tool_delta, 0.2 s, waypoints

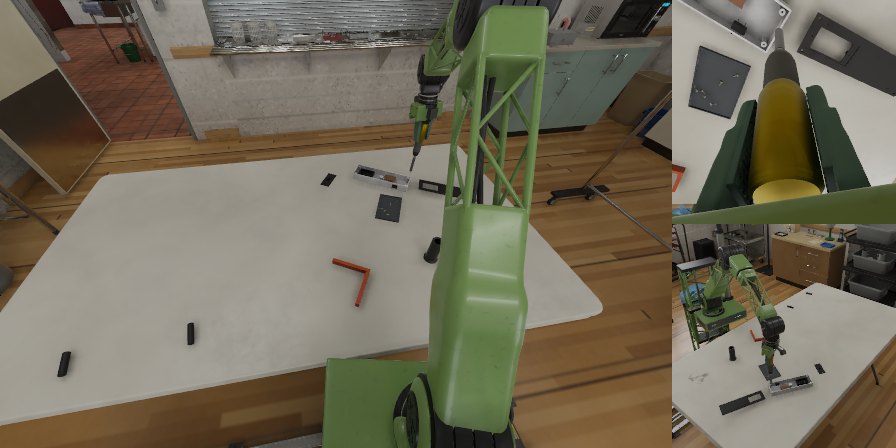R 332 516 911, 4 99 -11, 91 1 42, 35. Base. Head 2 48. Camera 747, 0 74 67, 100 0 0

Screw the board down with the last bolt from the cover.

R540481497503500526465 B500500500
